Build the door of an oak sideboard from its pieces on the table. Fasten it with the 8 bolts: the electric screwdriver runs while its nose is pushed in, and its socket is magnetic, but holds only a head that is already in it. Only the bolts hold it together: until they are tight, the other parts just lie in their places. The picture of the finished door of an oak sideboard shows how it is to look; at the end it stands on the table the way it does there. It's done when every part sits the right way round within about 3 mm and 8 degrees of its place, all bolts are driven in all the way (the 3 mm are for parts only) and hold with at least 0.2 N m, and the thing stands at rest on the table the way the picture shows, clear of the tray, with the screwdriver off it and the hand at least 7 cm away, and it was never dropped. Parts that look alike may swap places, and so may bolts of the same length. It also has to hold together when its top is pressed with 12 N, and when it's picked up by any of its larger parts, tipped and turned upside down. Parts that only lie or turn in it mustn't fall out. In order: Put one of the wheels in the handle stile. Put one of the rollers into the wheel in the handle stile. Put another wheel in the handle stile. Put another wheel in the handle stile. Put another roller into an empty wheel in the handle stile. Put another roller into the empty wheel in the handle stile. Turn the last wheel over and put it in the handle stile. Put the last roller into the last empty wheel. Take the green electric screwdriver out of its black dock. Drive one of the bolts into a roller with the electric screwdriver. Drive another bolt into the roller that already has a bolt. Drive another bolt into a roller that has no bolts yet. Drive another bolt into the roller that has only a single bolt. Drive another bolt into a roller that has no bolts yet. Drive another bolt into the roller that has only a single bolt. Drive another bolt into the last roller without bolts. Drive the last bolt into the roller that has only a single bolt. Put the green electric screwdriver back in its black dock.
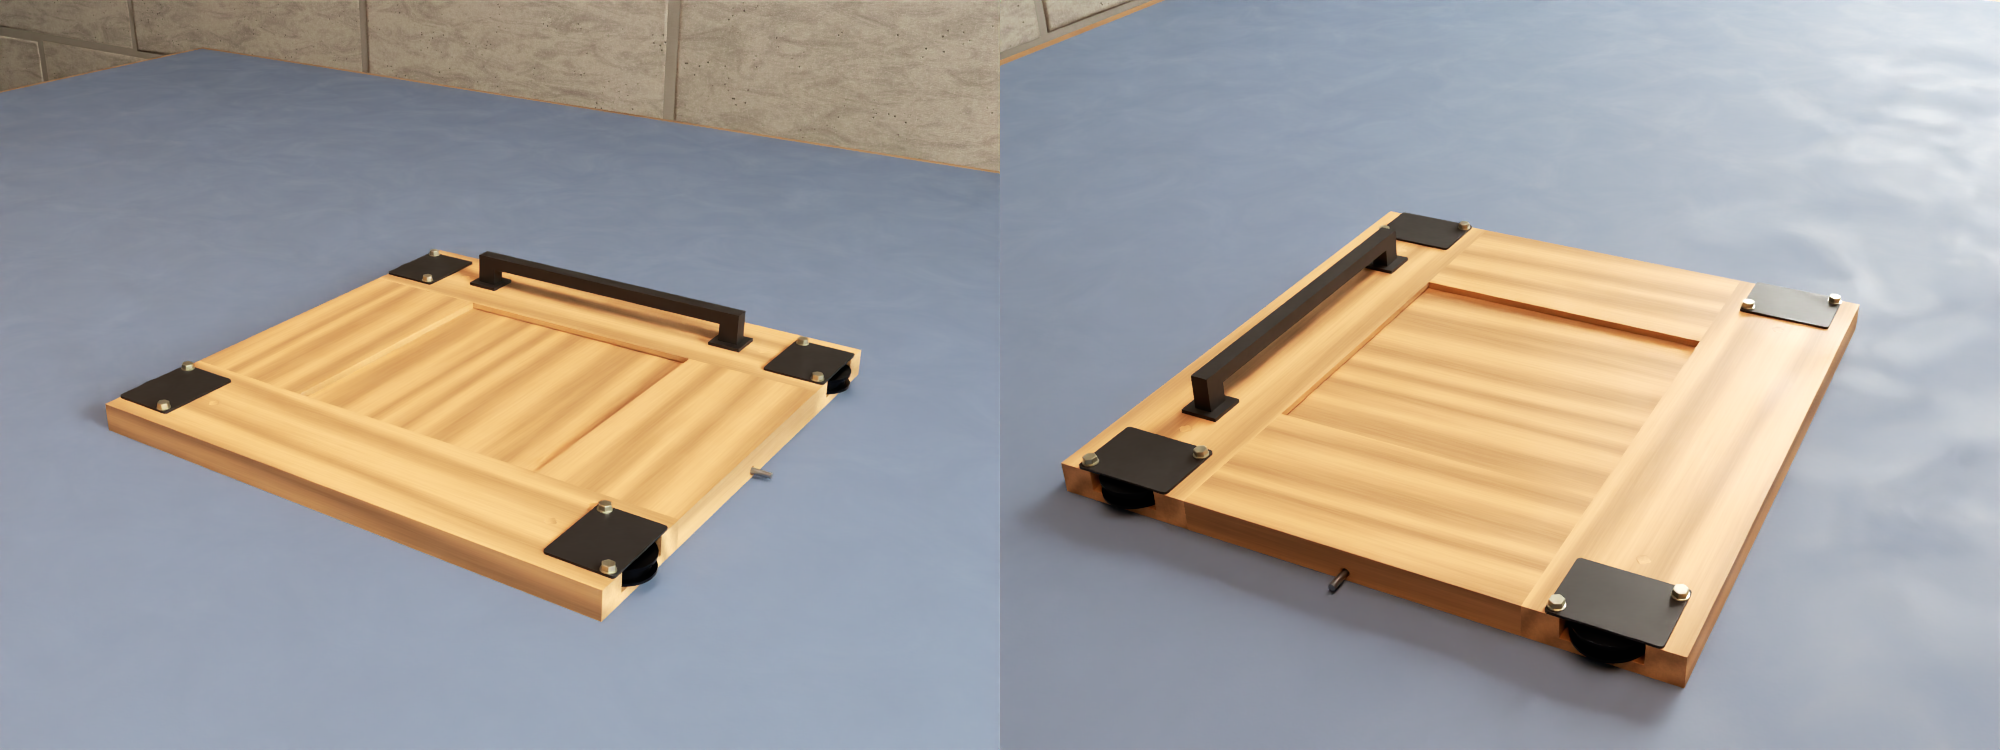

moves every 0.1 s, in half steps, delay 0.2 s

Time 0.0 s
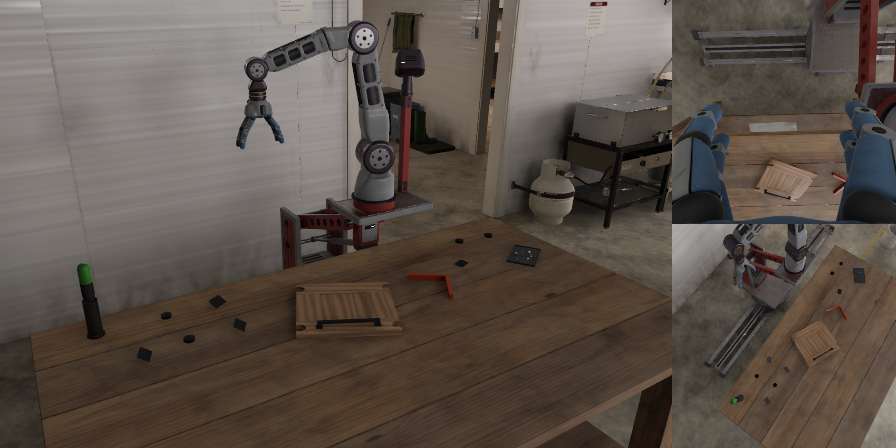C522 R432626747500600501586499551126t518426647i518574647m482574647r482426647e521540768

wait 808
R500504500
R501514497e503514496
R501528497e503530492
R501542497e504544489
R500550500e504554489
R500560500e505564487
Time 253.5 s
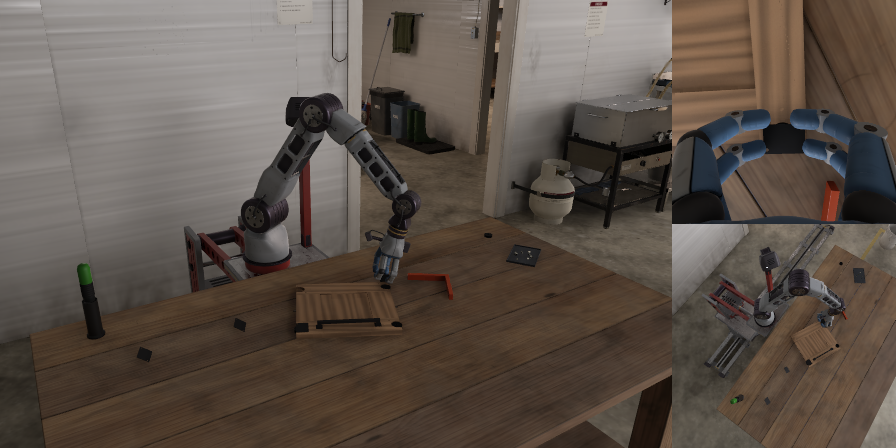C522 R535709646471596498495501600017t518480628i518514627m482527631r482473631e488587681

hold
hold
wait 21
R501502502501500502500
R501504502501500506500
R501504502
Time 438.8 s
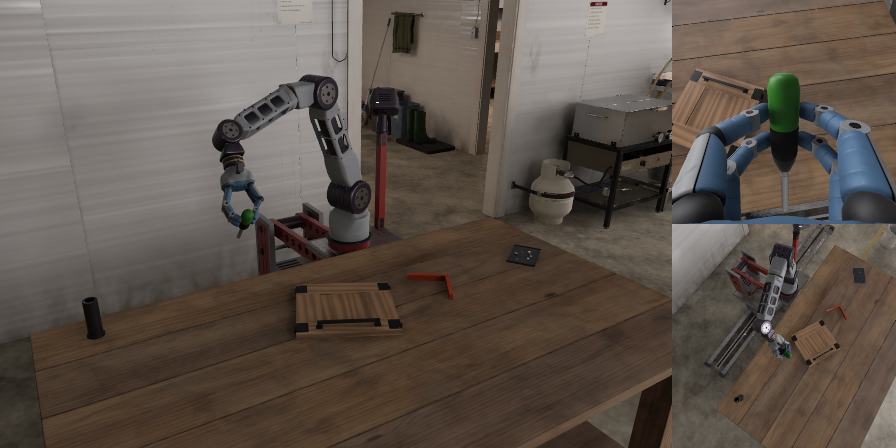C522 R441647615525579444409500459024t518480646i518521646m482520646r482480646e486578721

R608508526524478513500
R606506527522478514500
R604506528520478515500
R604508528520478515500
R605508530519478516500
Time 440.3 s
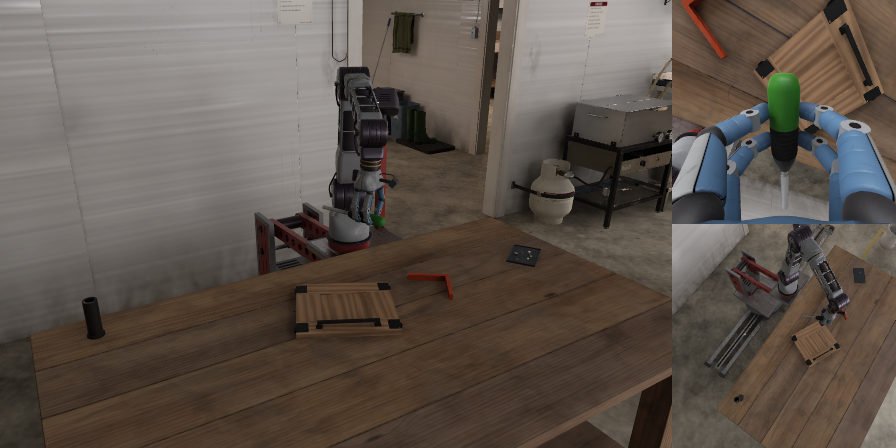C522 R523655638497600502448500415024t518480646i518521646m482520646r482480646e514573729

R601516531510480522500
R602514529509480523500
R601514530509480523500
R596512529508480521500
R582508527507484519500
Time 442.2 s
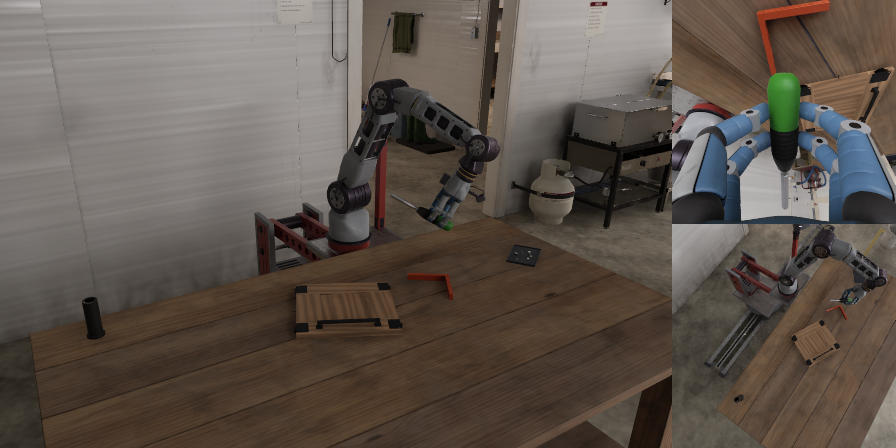C522 R576662654454588508484501401024t518480646i518521646m482520646r482480646e543582716

hold
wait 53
R505500502499500498500
R517502503498502496500
R534504506497504493500
R553506508496506487500
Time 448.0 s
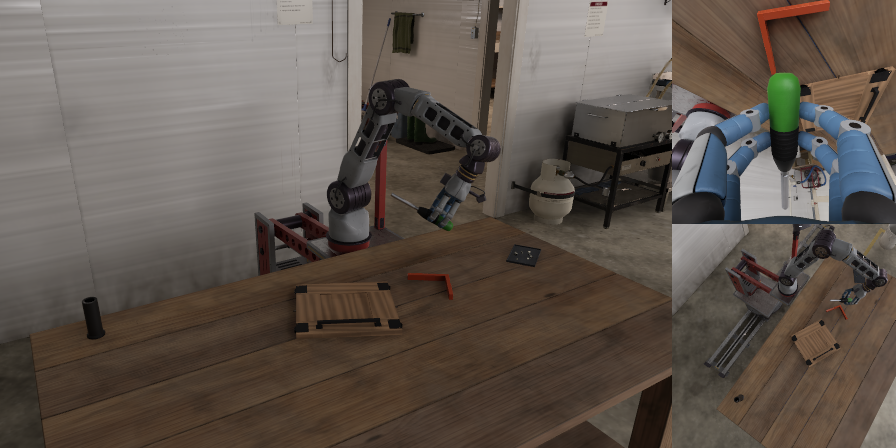C522 R577662654454588509484501401024t518480646i518521646m482520646r482480646e543582716

R570506513493508481500
R587508514492508479500
R595508517491510477500
R595508519489512477500
R592508520489512477500
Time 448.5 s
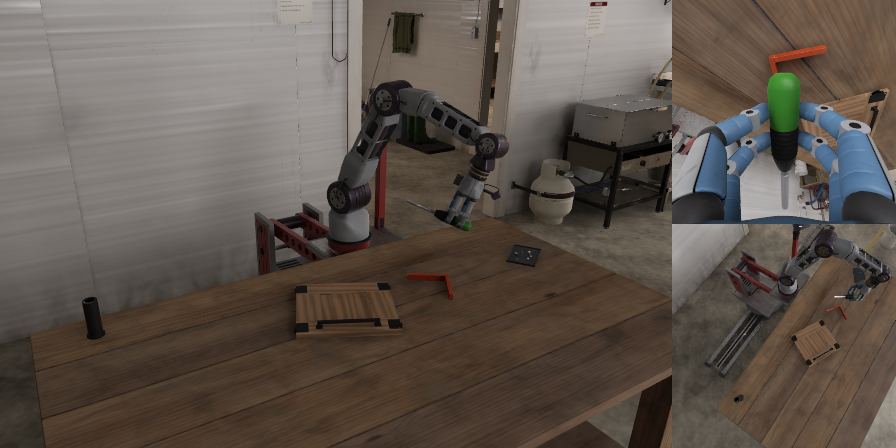C522 R590664656465593506479499402024t518480646i518521646m482520646r482480646e547583716

R589510519487510477500
R587512520487510477500t500529485
R584512522485512478500
R584512522485512478500
R581512521485512478500
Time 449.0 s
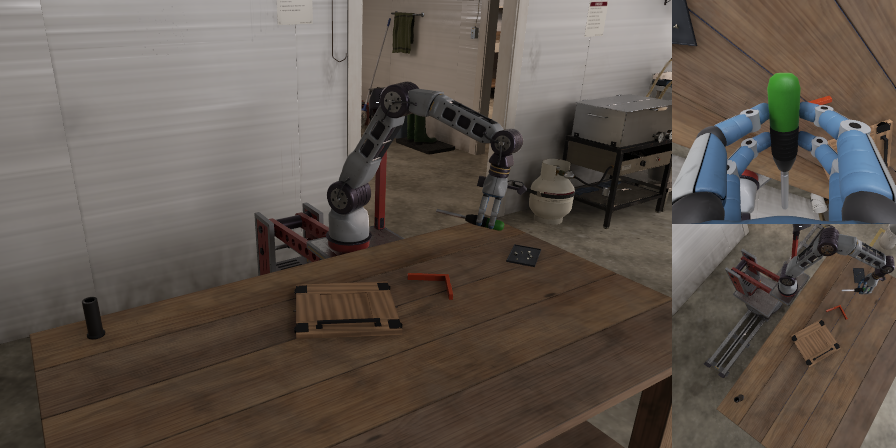C522 R619668661487599497467493406024t518480646i518521646m482520646r482480646e553585718

R579514522483512479500
R576514524482512480500
R575516526482512482500
R575518526482514482500
R575520526481514483500
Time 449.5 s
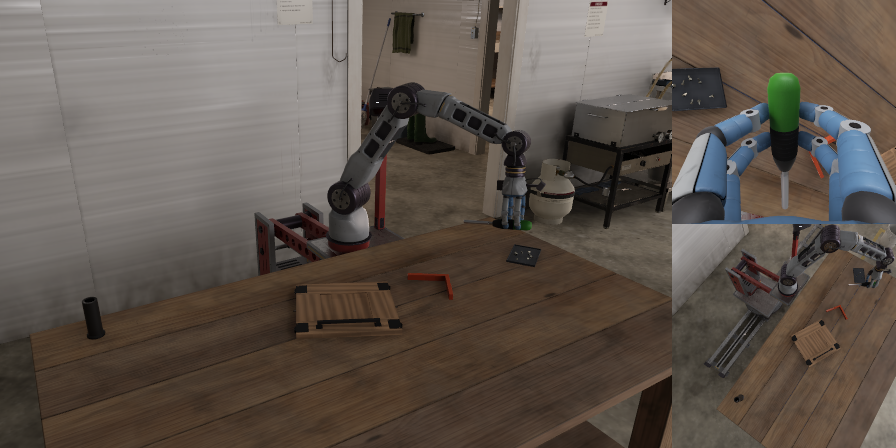C522 R641672666504598482455486412024t518480646i518521646m482520646r482480646e559586723

R571520528479512484500
R569520529480512485500
R568522532480514485500
R568524536480514485500
R566524537478514486500
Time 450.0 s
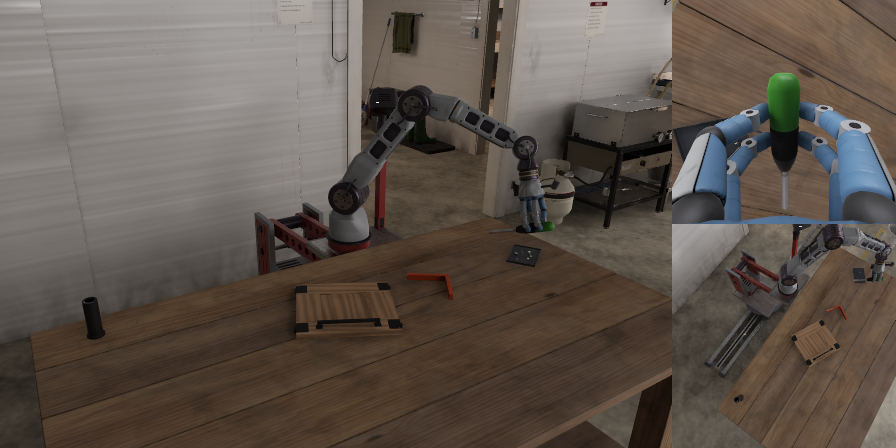C522 R661677673515592464442479421024t518480646i518521646m482520646r482480646e568590728

R565526533479514488500
R558528534481512489500
R549528532482510491500
R535526527486510493500
R524528522491508495500
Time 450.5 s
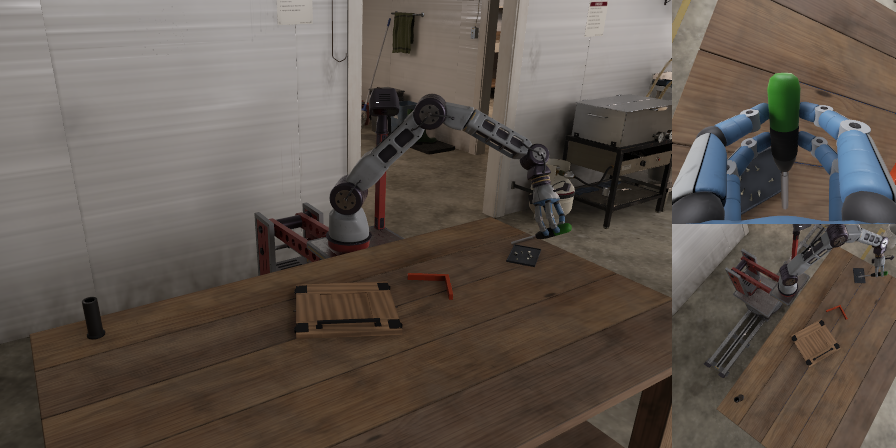C522 R679684681519581445430472434024t518480646i518521646m482520646r482480646e581598735

R509526514494504496500
R498522510
R495512504
hold
R500498500
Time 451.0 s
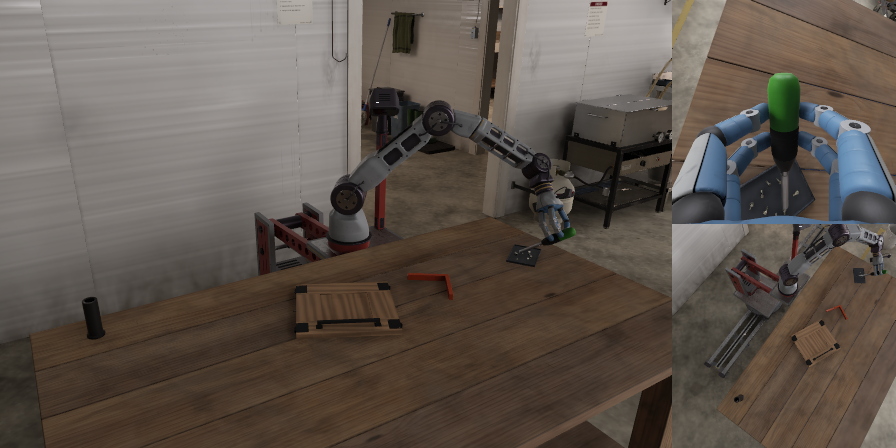C522 R684691686520575437425470441024t518480646i518521646m482520646r482480646e587604738

hold
hold
hold
hold
hold
hold
hold
hold
hold
hold
hold
hold
hold
Rm500458473
hold
hold
Rm500459474
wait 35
R498496501
R498490501
R496488502502498504500
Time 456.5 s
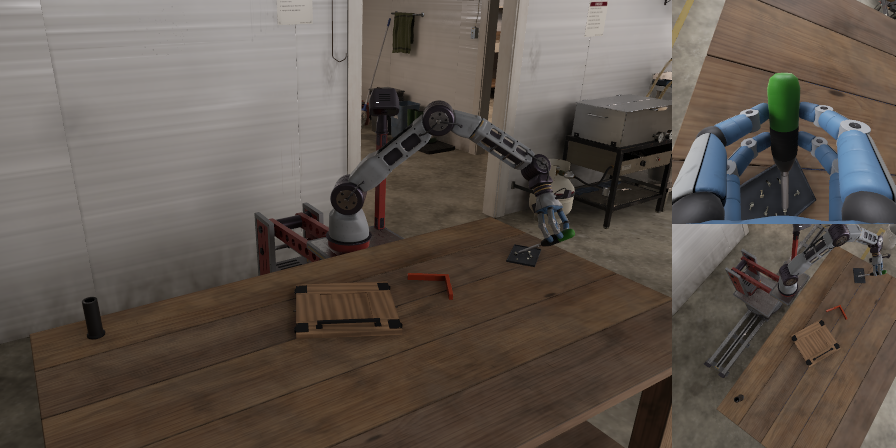C522 R684692686520575437425470441024t518480646i518521646m482520646r482479646e587604738

R492492506504494509500
R483500510505486515500
R474508515509480523500
R467516520513474532500
R462520527516466534500
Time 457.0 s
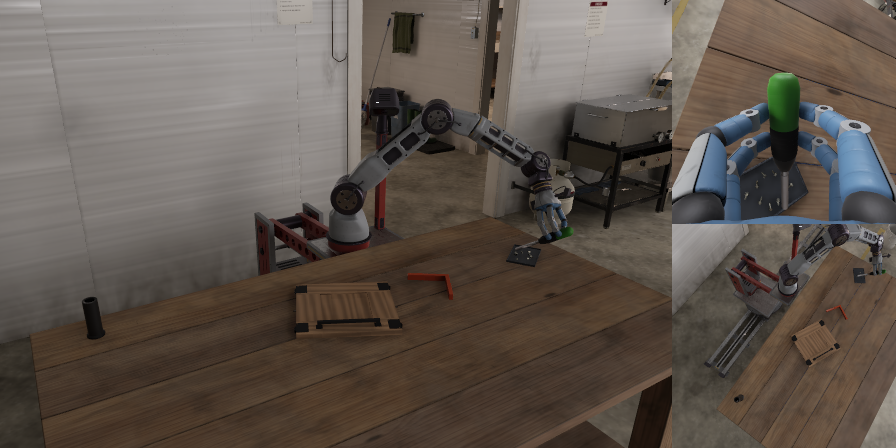C522 R682690687518578440430467436024t518480646i518521646m482520646r482479646e586602738

R460522532521462534500
R459520535523460534500
R460518537524458531500
R464514540524456526500
R468514540525454524500
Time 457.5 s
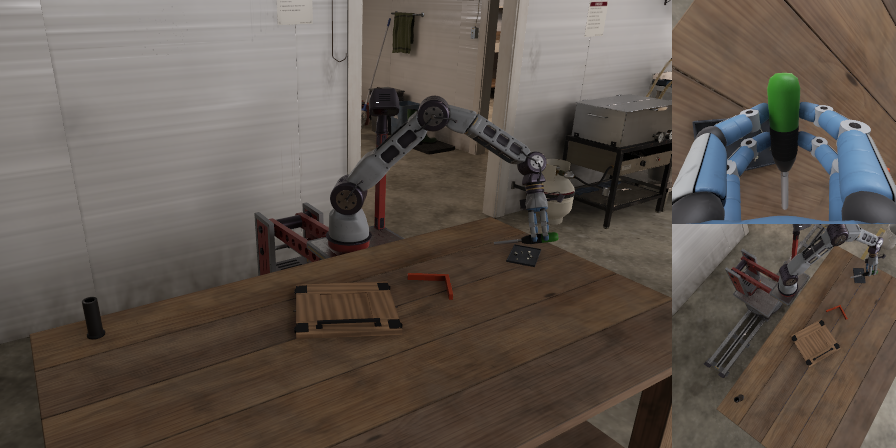C522 R672697695508590458465463414024t518480646i518521646m482520646r482479646e582599737

R470510543527454518500
R470508543527454516500
R472506544528452511500
R476506543528450509500
R479500543529450504500
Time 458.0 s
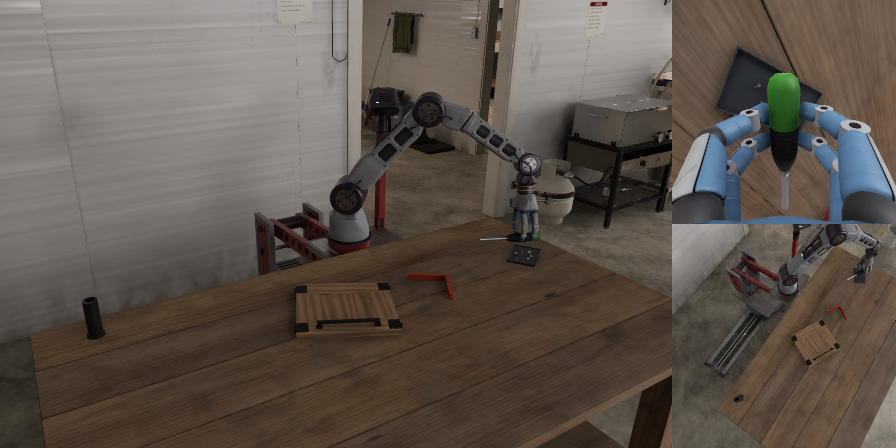C522 R663700706503598480506480402024t518480646i518521646m482520646r482479646e578596736

R482498546529452500500
R486494549527452496500
R489492547527450492500
R491490546527450487500r500541474
R492484544525452483500
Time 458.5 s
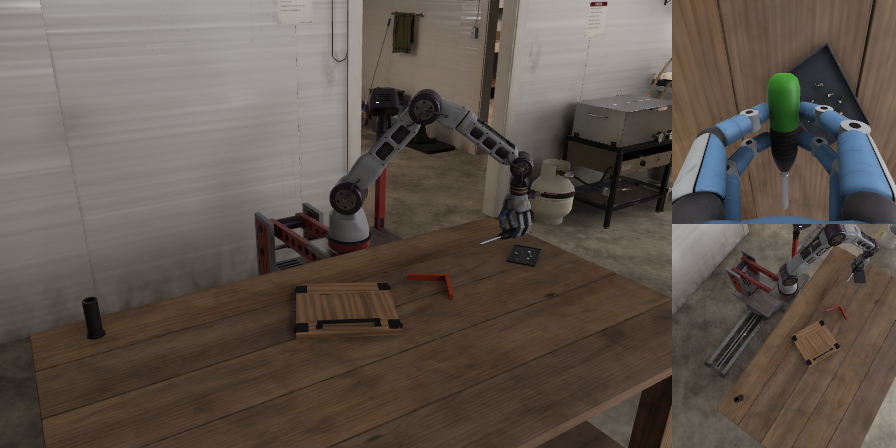C522 R658701719503600507550505414024t518480646i518521646m482520646r482480646e575593735

R496474542524454480500
R499466540525456477500
R501462539523456474500
R502466537520458468500
R504470536519460465500
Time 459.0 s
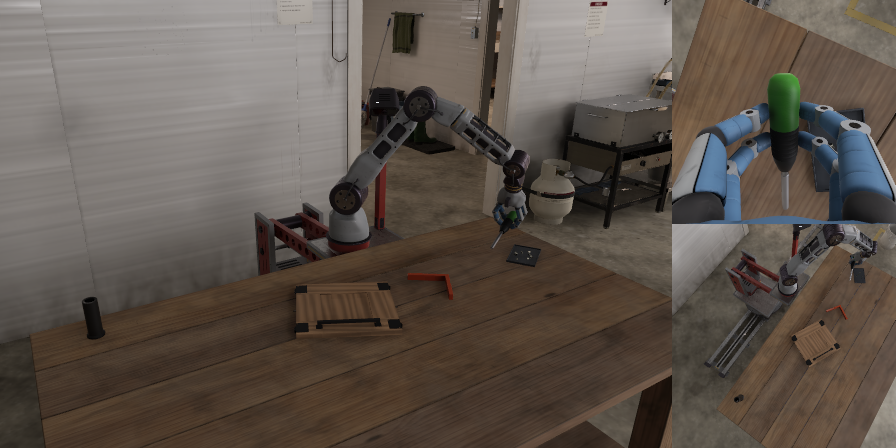C522 R656696734509593535586510450024t518480646i518521646m482520646r482480646e571591734

R508476530516464464500
R508486525512468465500
R509498518510474469500
R505508511508478474500
R505514502504484480500
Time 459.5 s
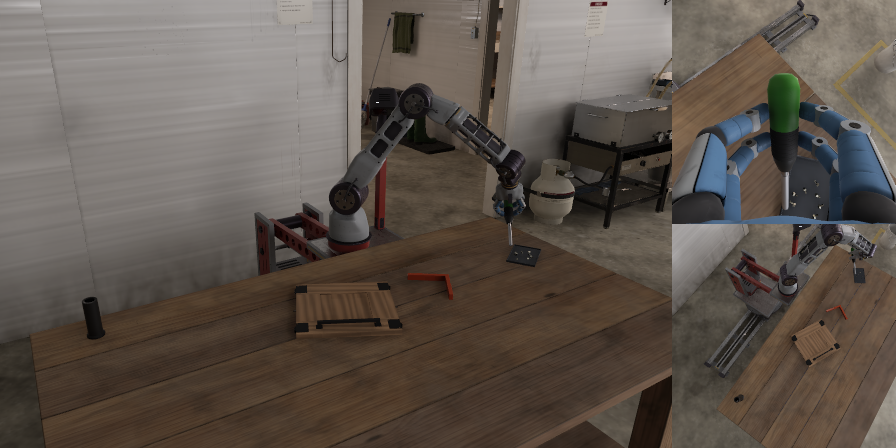C522 R658688743522582554597485484024t518480646i518521646m482520646r482480646e567588733

R505518496503492488500
R501516493
hold
hold
hold
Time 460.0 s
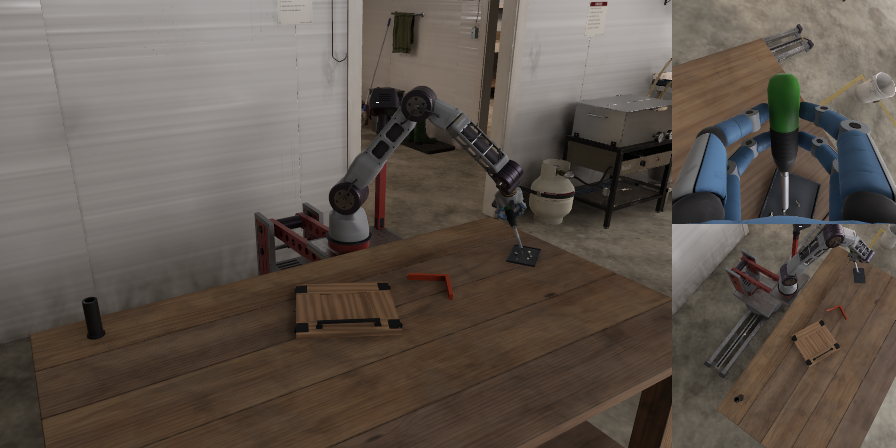C522 R660692744527575560595470494024t518480646i518521646m482520646r482480646e569590731

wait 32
R500500500
R500502496
R500506491
R501506488
R502502490
R501500493
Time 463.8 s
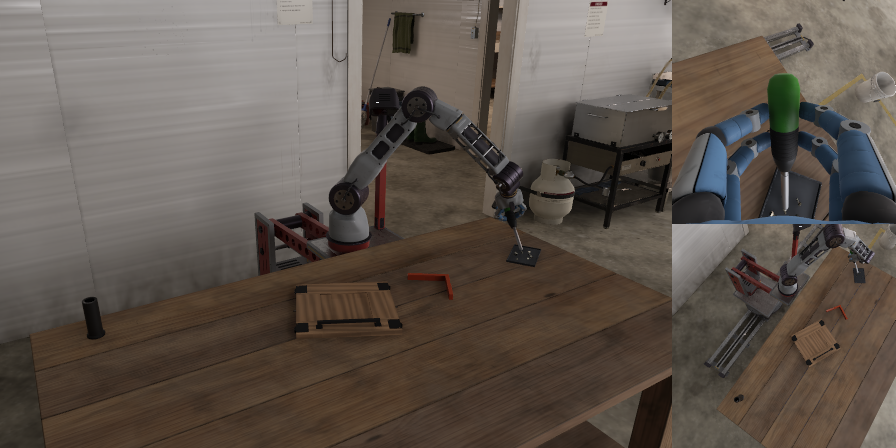C522 R660693743527575560595470494024t518480646i518521646m482520646r482480646e570591730

R500502496
R500502496
R500502496
R503502492500504500500
R508500489500508500500
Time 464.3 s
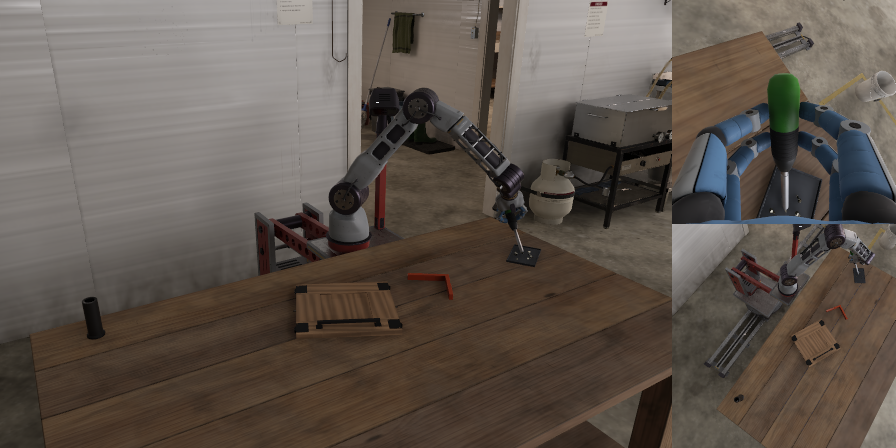C522 R660694741527575560595470494024t518480646i518521646m482520646r482480646e570592729

R515498484500514500500m499459475r499541475
R522498481500520500500m499459475r499541475
R524498480500526500500m499459475r499541475
R525500483500530500500m499459475r499541475
R525498483500530500500m499459475r499541475
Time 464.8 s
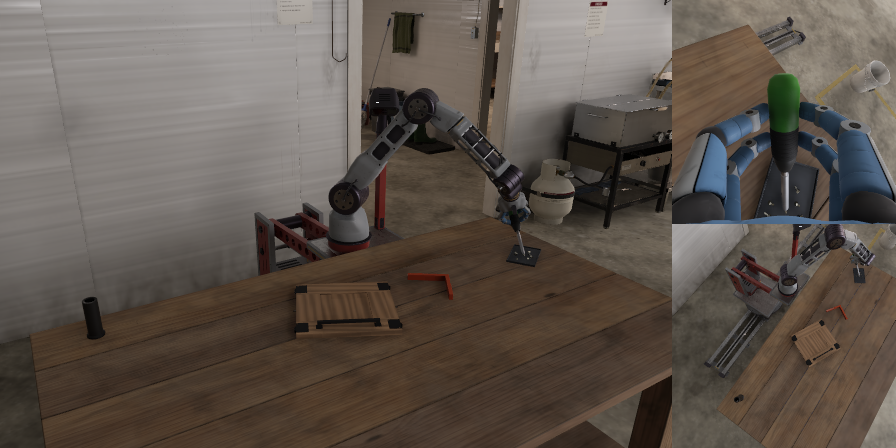C522 R663694738533575557594471485024t518480646i518521646m482520646r482480646e570592728

R525498483500530500500m499459475r499541475
R524498482500530500500m499459475r499541475
R524498482500530500500m499459475r499541475
R524500480499530498500m499459475r499541475
R520500477499530498500m499459475r499541475
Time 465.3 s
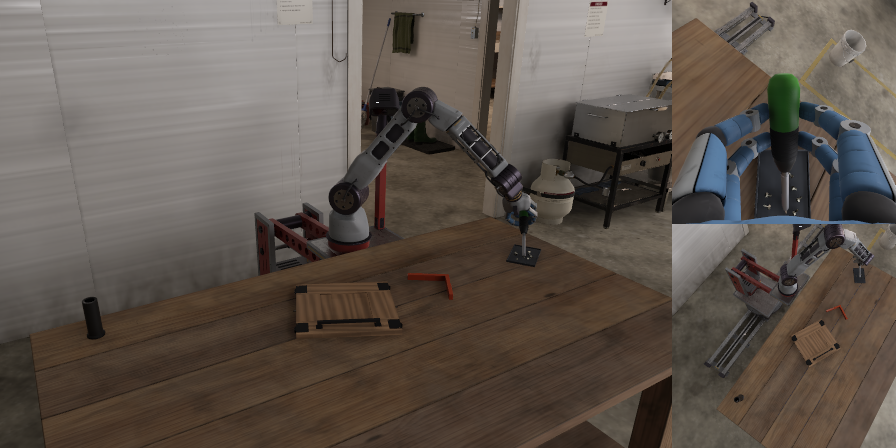C522 R670694733546575547588471462024t518480646i518521646m482520646r482480646e569591729

R519498475500528500500m499459475r499541475
R517498474500526500500m499459475r499541475
R502500477500512500500m499459475r499541475
R488498479500498500500m499459475r499541475
R483498484500492500500m499459475r499541475
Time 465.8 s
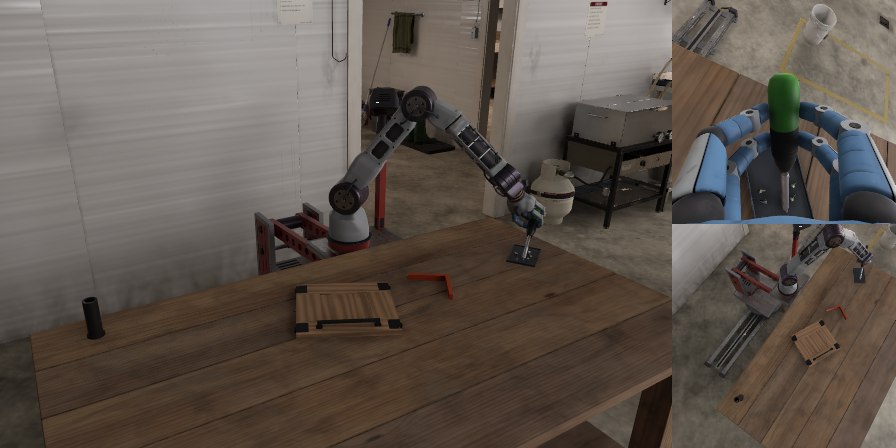C522 R677694726558575532573471438024t518480646i518521646m482520646r482480646e569590731

R486498489500492500500m499459475r499541475
Rm499459475r499541475
Rm499459475r499541475
R500500500m499459475r499541475
Rm499459475r499541475
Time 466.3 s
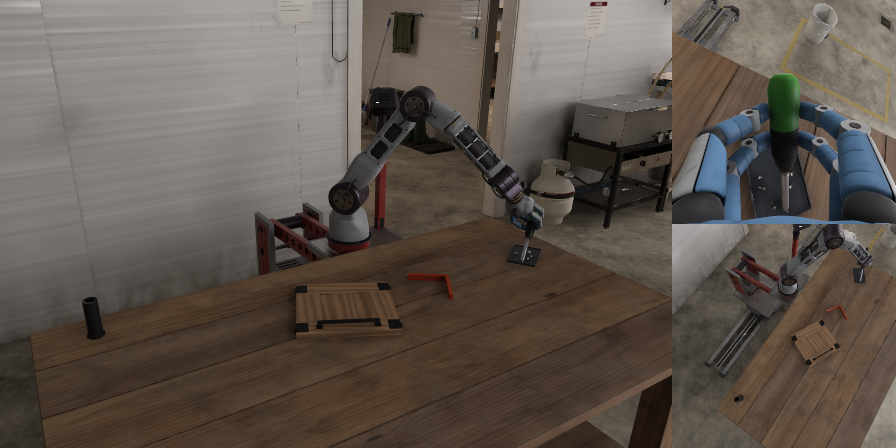C522 R673694723556575534575471441024t518480646i518521646m482520646r482480646e568590728

Rm499459475r499541475
Rm499459475r499541475
Rm499459475r499541475
Rm499459475r499541475
Rm499459475r499541475
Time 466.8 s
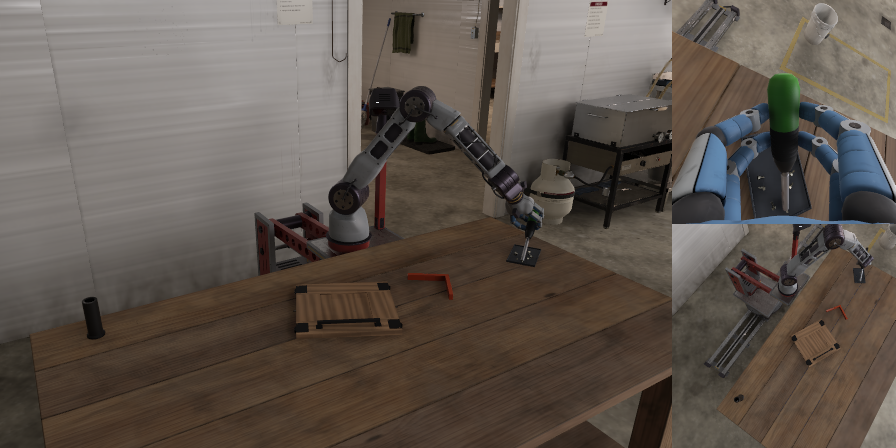C522 R673695723556576534575471441024t518480646i518521646m482520646r482480646e568590728

Rm499459475r499541475
Rm499459475r499541475
Rm499459475r499541475
Rm499459475r499541475
Rm499459475r499541475
Rm499459475r499541475
Rm499459475r499541475
Rm499459475r499541475
Rm499459475r499541475
Rm499459475r499541475
Rm499459475r499541475
Rm499459475r499541475
Rm499459475r499541475
Rm499459475r499541475
Rm499459475r499541475
Rm499459475r499541475
Rm499459475r499541475
Rm499459475r499541475
Rm499459475r499541475
Ri499457474m499459475r499541475
Ri499457474m499459475r499541475
Ri499457474m499459475r499541475
Ri499457474m499459475r499541475
Ri499457474m499459475r499541475
Ri499457474m499459475r499541475
Ri499457474m499459475r499541475
Ri499457474m499459475r499541475
Ri499457474m499459475r499541475
Ri499457474m499459475r499541475
Ri499457474m499459475r499541475
Ri499457474m499459475r499541475
Ri499457474m499459475r499541475
Ri499457474m499459475r499541475
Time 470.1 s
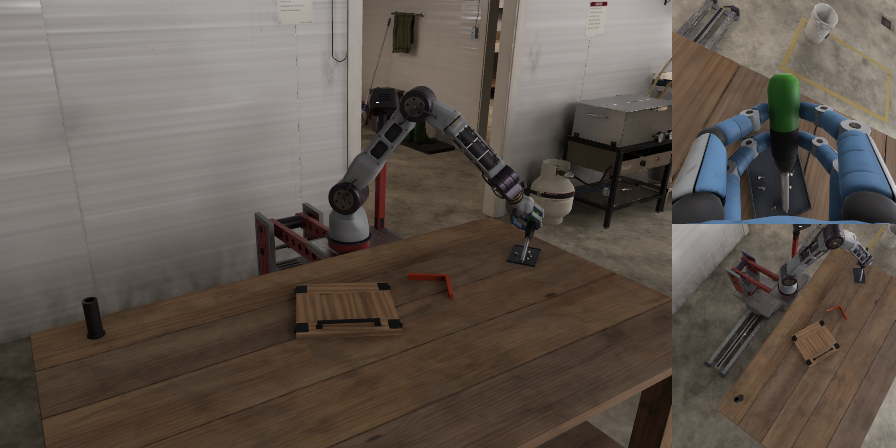C522 R673695723556576534575471441024t518480646i518521646m482520646r482480646e568590728

Ri499457474m499459475r499541475
Ri499457474m499459475r499541475
Ri499457474m499459475r499541475
Ri499457474m499459475r499541475
R499498498i499457474m499459475r499541475
R500500496500502500500i499457474m499459475r499541475
R501500493500504500500i499457474m499459475r499541475
R503500492500504500500i499457474m499459475r499541475
R503498492500504500500i499457474m499459475r499541475
R502498495500506500500i499457474m499459475r499541475
